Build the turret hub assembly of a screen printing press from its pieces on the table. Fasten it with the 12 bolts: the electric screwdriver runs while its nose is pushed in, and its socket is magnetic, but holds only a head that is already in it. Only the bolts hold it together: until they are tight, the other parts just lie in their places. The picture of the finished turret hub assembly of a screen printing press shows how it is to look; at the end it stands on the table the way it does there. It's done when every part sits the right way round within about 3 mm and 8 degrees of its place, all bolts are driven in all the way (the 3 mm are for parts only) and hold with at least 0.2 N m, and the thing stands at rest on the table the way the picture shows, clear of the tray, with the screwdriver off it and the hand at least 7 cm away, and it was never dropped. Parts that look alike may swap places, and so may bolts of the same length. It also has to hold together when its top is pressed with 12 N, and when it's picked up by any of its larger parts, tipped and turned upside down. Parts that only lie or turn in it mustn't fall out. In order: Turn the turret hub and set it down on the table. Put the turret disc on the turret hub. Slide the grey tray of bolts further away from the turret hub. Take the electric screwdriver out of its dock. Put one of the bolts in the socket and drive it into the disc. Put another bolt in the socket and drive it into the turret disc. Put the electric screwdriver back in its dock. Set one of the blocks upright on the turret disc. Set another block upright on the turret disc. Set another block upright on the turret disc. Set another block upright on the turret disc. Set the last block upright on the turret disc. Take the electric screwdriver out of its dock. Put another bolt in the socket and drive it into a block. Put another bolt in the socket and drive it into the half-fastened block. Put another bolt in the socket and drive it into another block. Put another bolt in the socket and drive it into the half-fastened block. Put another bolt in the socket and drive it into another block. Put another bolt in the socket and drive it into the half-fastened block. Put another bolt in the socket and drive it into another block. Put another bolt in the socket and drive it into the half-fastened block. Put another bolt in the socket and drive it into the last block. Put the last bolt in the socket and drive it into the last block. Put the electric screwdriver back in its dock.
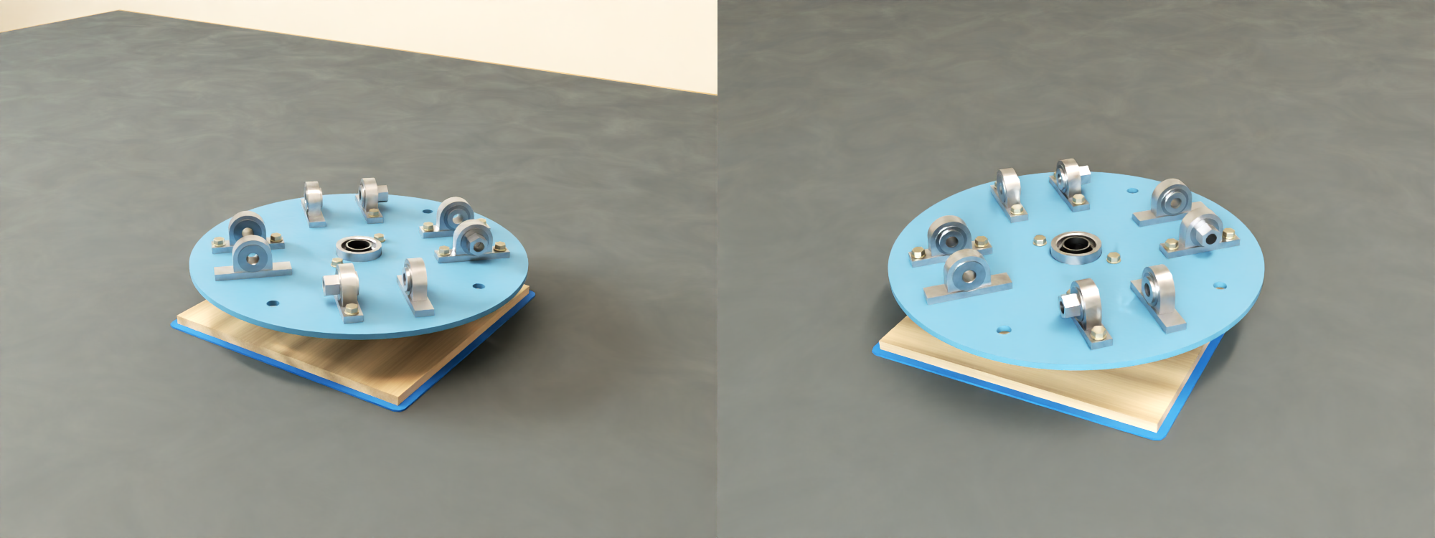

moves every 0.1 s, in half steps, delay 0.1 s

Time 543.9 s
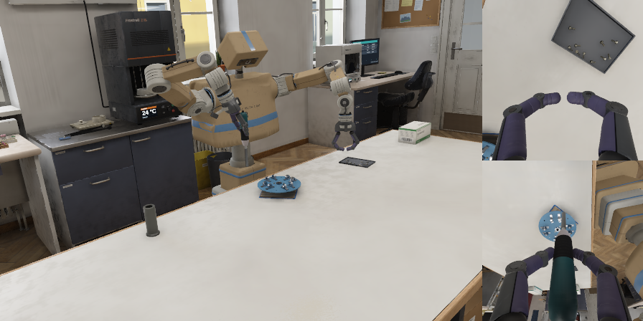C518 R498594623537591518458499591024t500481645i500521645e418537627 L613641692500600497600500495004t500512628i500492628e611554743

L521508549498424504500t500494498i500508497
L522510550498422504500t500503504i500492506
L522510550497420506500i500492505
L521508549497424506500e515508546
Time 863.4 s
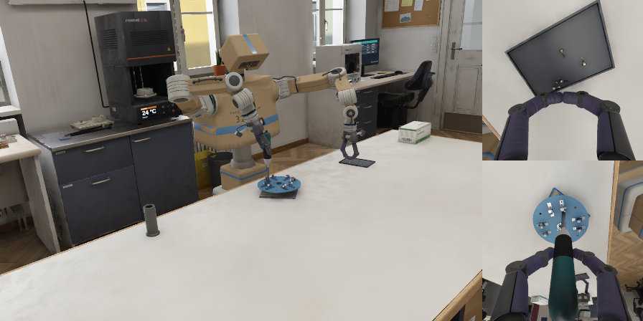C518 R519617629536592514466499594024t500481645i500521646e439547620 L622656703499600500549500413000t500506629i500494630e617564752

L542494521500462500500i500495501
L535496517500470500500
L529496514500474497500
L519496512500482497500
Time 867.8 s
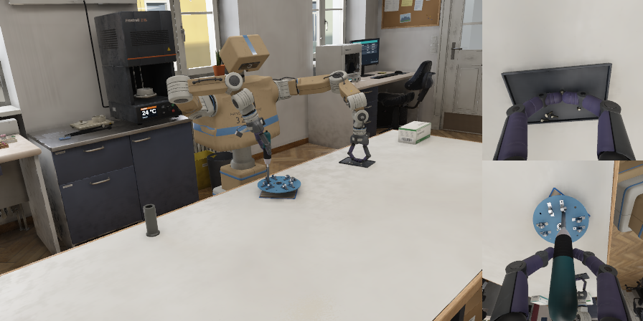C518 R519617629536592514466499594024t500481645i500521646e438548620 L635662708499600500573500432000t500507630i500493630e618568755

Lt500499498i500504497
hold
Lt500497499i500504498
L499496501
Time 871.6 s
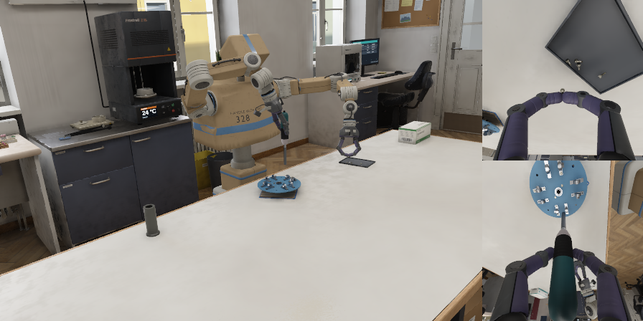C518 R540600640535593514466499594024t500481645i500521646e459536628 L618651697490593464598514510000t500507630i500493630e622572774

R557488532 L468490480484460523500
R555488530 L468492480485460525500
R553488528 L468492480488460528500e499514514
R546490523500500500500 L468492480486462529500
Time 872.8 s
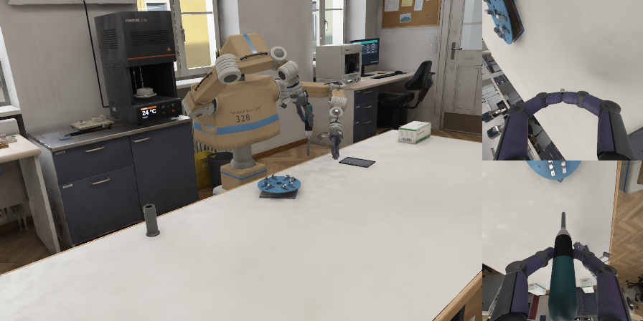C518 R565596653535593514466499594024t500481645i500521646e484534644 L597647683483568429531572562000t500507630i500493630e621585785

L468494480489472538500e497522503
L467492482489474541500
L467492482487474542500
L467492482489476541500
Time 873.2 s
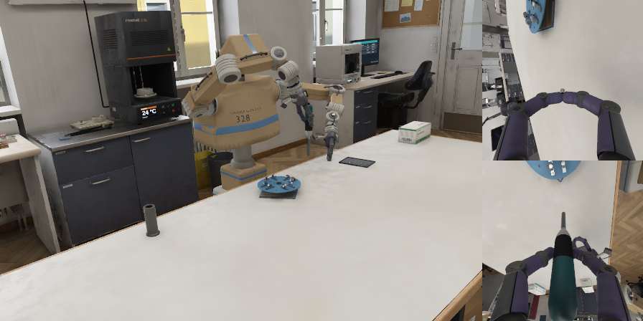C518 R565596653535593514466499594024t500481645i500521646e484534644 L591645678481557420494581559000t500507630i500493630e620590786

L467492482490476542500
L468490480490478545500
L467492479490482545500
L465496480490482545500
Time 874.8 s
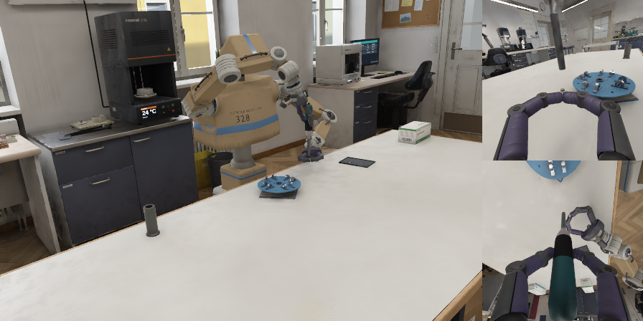C518 R565596653535593514466499594024t500481645i500521646e484534644 L566639659478503402403506522000t500507630i500494630e606622775

L490496477498500507500
L492496483
L496496490
L497498494500498500500
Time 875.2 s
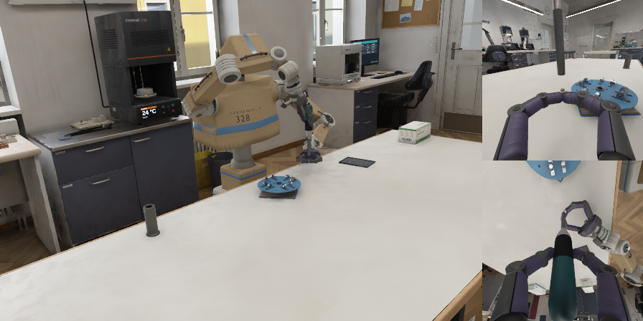C518 R565596653535593514466499594024t500481645i500521646e484534644 L564639654479500402402499521000t500507630i500494630e603625771

hold
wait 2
R497496500
hold
hold
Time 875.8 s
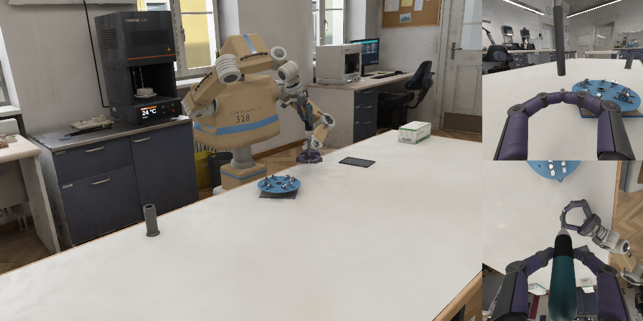C518 R565596653535593514466499594024t500481645i500521646e484534644 L564639654479500402402499521000t500507630i500494630e602625770

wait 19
L497496500
L496488498499500496500
L496480498498500491500
L497480500496500481500
L499484499494500473500
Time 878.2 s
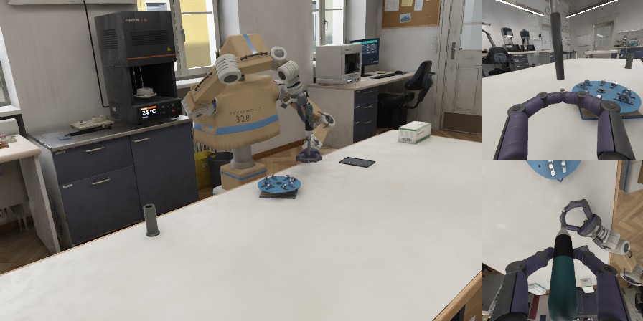C518 R565596653535593514466499594024t500481645i500521646e484534645 L564637653479500402402502521000t500507630i500494630e603625770

L499486499493502469500
L500488500491500464500
L500492500495500474500e509488492
hold
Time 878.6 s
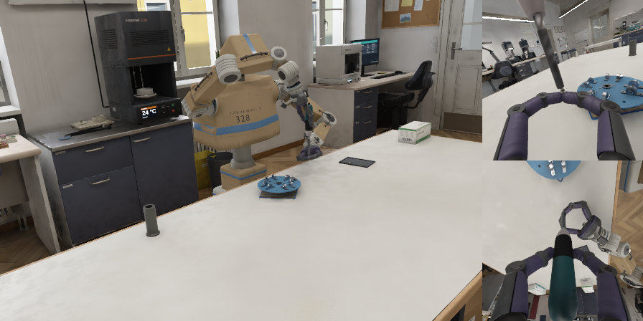C518 R565596653535593514466499594024t500481645i500521646e484534645 L564635653479500402405525520000t500507630i500494630e604623769

hold
L496498501500500500500
hold
hold
hold
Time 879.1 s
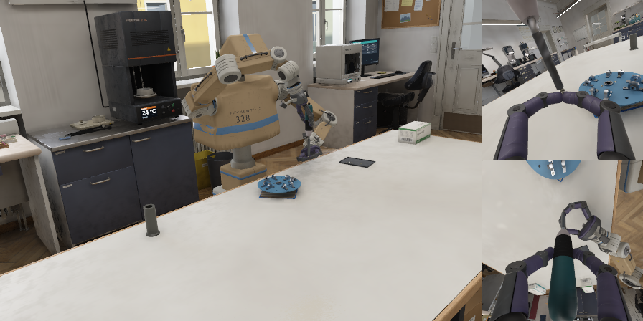C518 R565596653535593514466499594024t500481645i500521646e484534645 L564635653479500402406529520000t500507630i500494630e605622769

hold
L499496501500500497500
L500494503498500489500
L501492501495500486500
L500492500
L499494499500500497500
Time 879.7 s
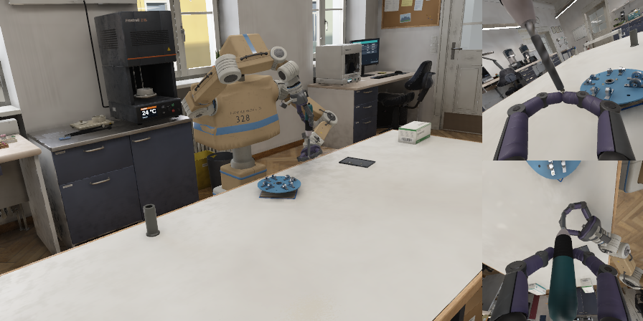C518 R565596653535593514466499594024t500481645i500521646e484534645 L564634653479500402408535519000t500507630i500494630e605622769

L500494500t500498498
hold
L500496500
L500496500501500504500
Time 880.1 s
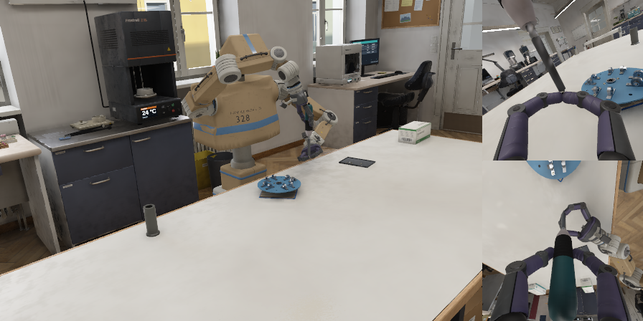C518 R565596653535593514466499594024t500481645i500521646e484534645 L565634653479500402409536519000t500507629i500494630e606621769

L499496501504500519500
L494496503506500533500
L493496501508500539500
L493496501508500539500
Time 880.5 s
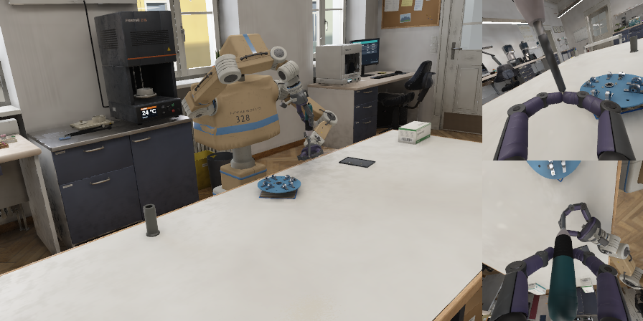C518 R565596653535593514466499594024t500481645i500521645e484534645 L565633653479500402405523520000t500507629i500494630e605622769

L491496502509500536500
L493496501507500534500e497504497
L493498501507500529500
L496498501504500516500
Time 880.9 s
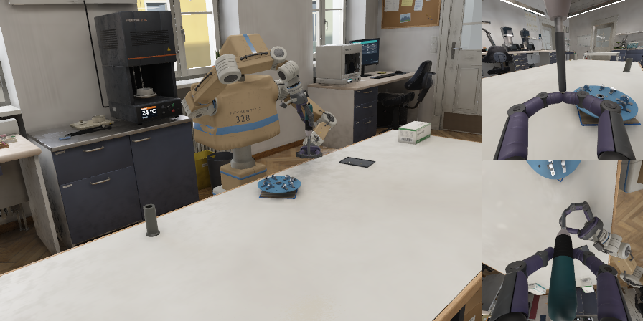C518 R565596653535593514466499594024t500481645i500521645e484534645 L564633653479500402402495521000t500507629i500494630e604623770

L497496503498500491500
L499496501495500477500
L500494500495500483500
L500492500
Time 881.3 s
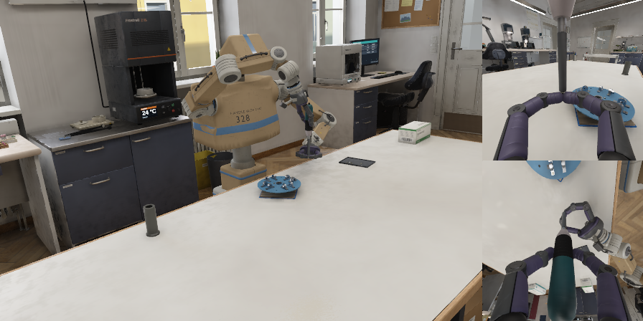C518 R565596653535593514466499594024t500481645i500521645e484534645 L564633653479500402402498521000t500507629i500494630e604623770

hold
L497492500
hold
hold
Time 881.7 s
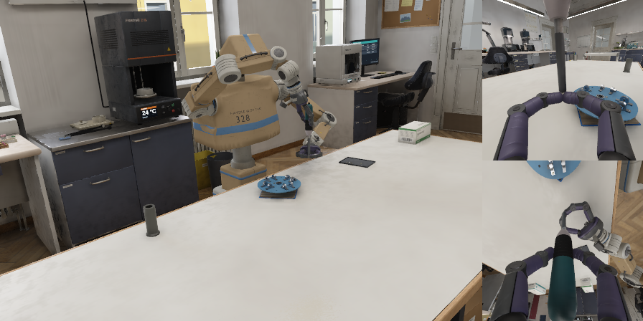C518 R565596653535593514466499594024t500481645i500521645e484534645 L564633653479499402402499521000t500507629i500494630e604623770

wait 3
Lt500496497i500506496
L497498500t500492495i500511493
Lt500491494i500513491
L499498501
hold
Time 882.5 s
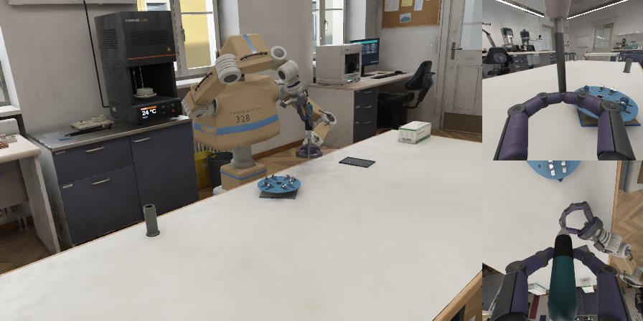C518 R565596653535593514466499594024t500481645i500521645e484534645 L564633653479499402402499521000t500507629i500494630e604623770

hold
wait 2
R496498501500508500500
R496498501500524500500
R496498501499538499500e500496503
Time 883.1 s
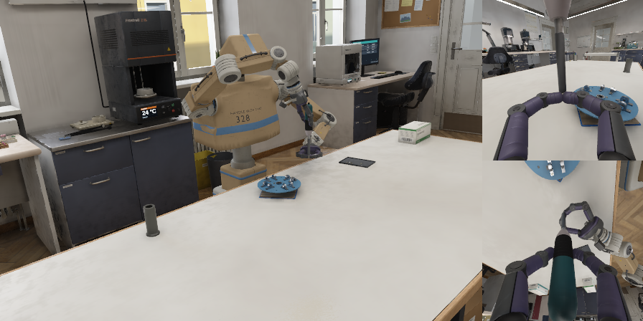C518 R565596653536593512471499596024t500481645i500521645e484534645 L564633653479499402402499521000t500507629i500494630e604623770

R497498503500544500500i500460477
R497498503500544500500 Li500514491
R497498503500542500500
R496498501500544500500e511490520
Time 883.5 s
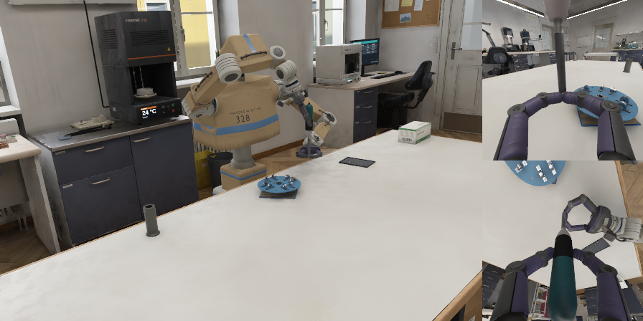C518 R565596653538593500503499600024t500481645i500521645e484533646 L564633653479499402402499521000t500507629i500494630e604623770

R497498500500544500500
R496498501499536499500
R497498503499520499500
R497496500500500500500t500528486e501498504
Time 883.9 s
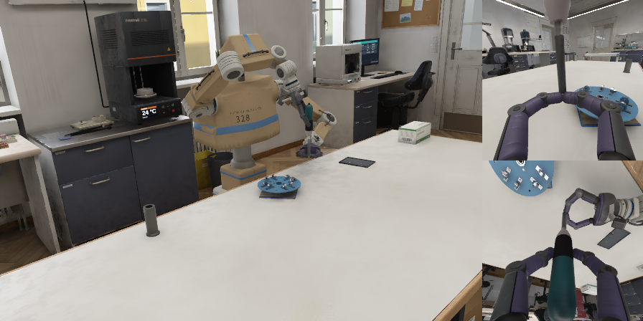C518 R565596653537592489531499595024t500481645i500521645e486532650 L564633653479499402402499521000t500507629i500494630e604623770

R496496498500476500500
R496496498500460500500
R494496500500456500500
R496496501500456500500
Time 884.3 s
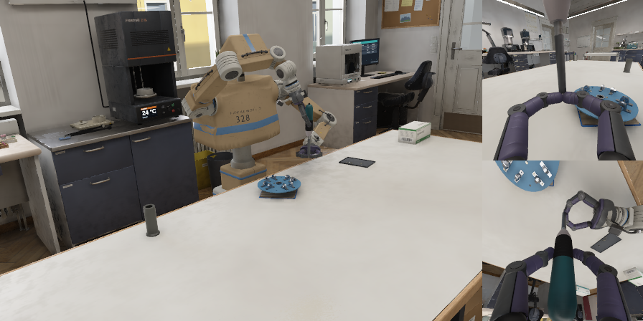C518 R565596653537593496512499599024t500481645i500521645e485532648 L564633653479499402402499521000t500507629i500494630e604623770

R499496501500454500500
R497496500500454500500
R497496500501456499500
R496496501501456499500
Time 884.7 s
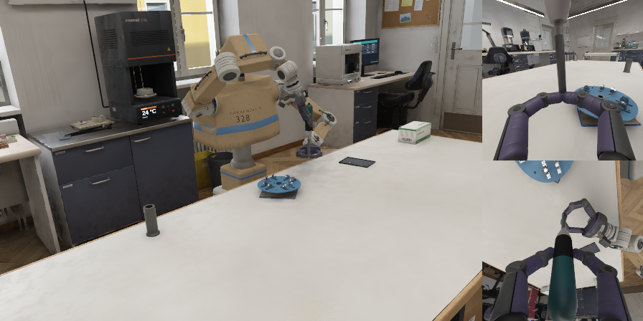C518 R565596653536593509478499598024t500481645i500521645e483533645 L564633653479499402402499521000t500507629i500494630e604623770

R497496500499454499500
R497496500499454499500
R497496500500456500500
R497496500500464500500
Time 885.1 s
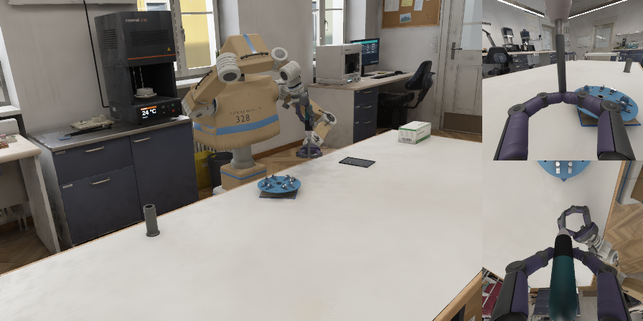C518 R565596653532593521447499585024t500481645i500521645e484533646 L564633653479499402402499521000t500507629i500494630e604623770

R496496501500480500500
hold
hold
hold
hold
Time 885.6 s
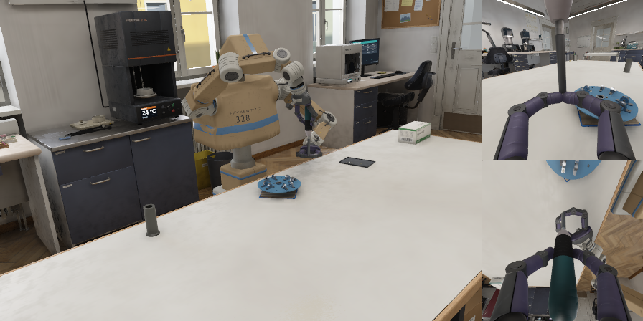C518 R565596654528593525436499577024t500481645i500521645e486533648 L564633653479499402402499521000t500507629i500494630e604623770

Lt500493496i500511493
Lt500495497i500508495
Lt500496498i500506496
L496500501t500497498i500504497
L496504501t500498499i500503498
L499506501t500499499i500502498
L499508501i500502499
L497508500i500502499
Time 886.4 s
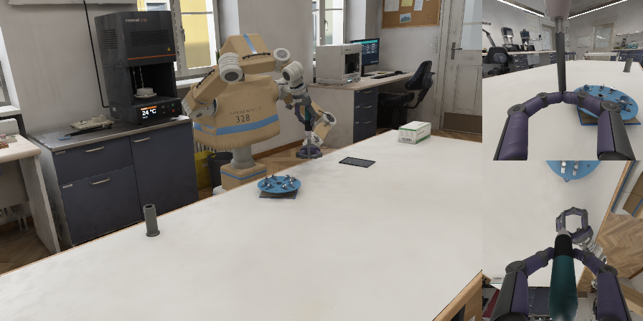C518 R565596654528593525436499577024t500481645i500521646e486533648 L564634653479499402402499521000t500507630i500493630e604623770

L496508498t500499500
L496506498
L496508501
L497508503
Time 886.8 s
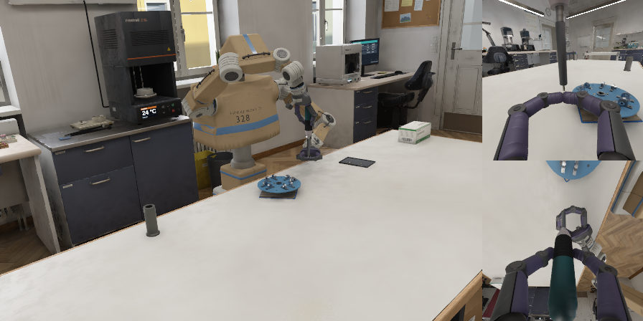C518 R565596654528593525436499577024t500481645i500521645e486533648 L564636653479499402402499521000t500506629i500495630e603624770

L499506501i500500501
Li500500501
Li500501500
hold
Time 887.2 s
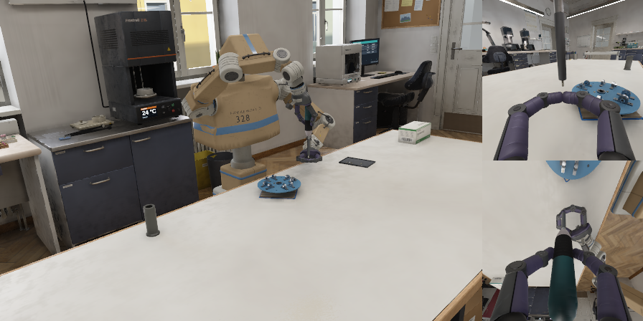C518 R565596654528593525436499577024t500481645i500521645e486533648 L564638653479499402402499521000t500506630i500494631e602625770

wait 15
R494496500 L497496503
R482494492500502500500 L498496518t500505501i500495500
R464492484499506499500 L496494534t500515503i500485501
R443498474500510497500 L470486517500504500500t500522500i500477500e507494502
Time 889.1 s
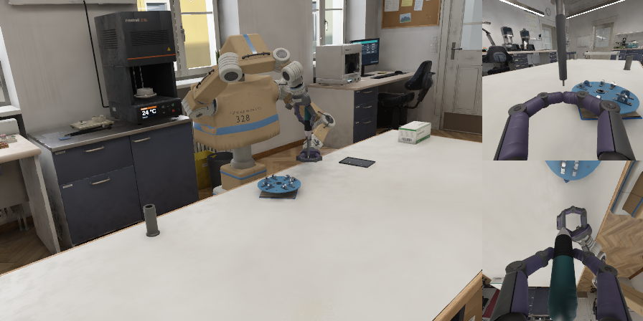C518 R564596653528593525437499578024t500481645i500521645e485533647 L564638655479499402402499521000t500507630i500494630e603625771

R425506463501514499500 L438478486500508500500t500519500i500480500
R417510457501514501500 L419472466501512499500
R420508457501514501500 L417468463501512499500
R421508462500514500500 L419466466500512500500
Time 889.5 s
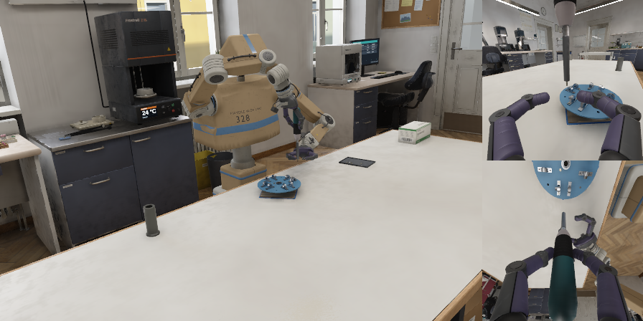C518 R550598645532592522445499583024t500481645i500521645e470533635 L553634653474500403403499526042t500530631i500472631e602626767

R419508463500514500500 L419466466500512500500
R419508463501514501500 L419470469500512500500t500499499e474500437
R418510461501514501500e422512480 L419472469500510500500
R421512464500514500500 L425474472500510500500
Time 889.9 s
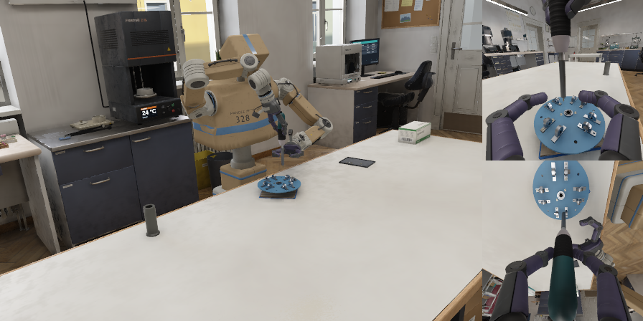C518 R533600636534592519454499589024t500481645i500521645e452536627 L535627646466500406406499534045t500531631i500470631e596627754

R428512469500514500500 L432474476500510500500
R440510474501512501500 L446476480500508500500
R451510477500508503500 L457480477500506500500e479488460
R465514483499506501500 L468486475
